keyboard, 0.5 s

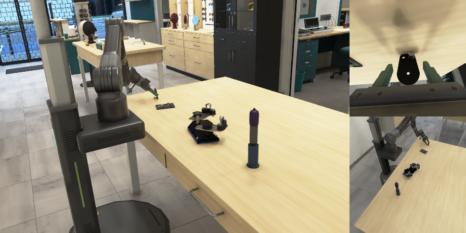R -172 576 2010, 67 71 23, -33 1 94, 70. Base. Camera 619, -2 35 94, 100 7 0

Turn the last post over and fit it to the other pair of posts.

> d6 f1 w1 k6 e1 j19
